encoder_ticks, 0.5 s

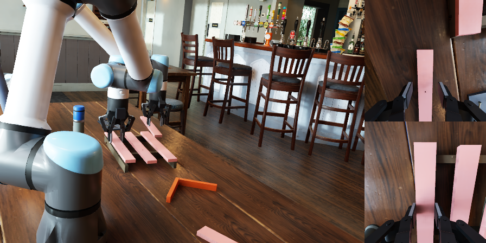R joints 45 20 112 133 90 -38, 340 58 821, 0 0 -100, 99 -12 0, 34. L joints 6 22 110 132 90 83, 594 231 813, 0 0 -100, -97 23 0, 50. Camera -118 -1096 1239, 52 81 -27, 85 -52 10
2565,2274,3325,3557,3067,1617,34,2114,2300,3300,3551,3073,2990,50

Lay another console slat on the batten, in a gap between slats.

2566,2284,3329,3569,3068,1618,20,2114,2300,3300,3551,3073,2990,51
